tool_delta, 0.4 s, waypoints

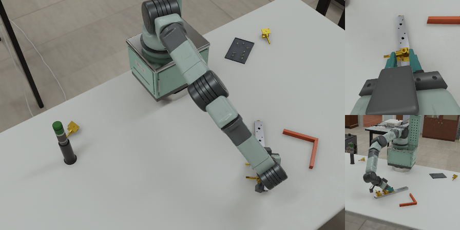R 318 1235 785, 6 64 77, 100 0 -8, 35. Camera 1276, 0 79 61, 100 0 0

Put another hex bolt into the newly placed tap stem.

R500500497501500500511
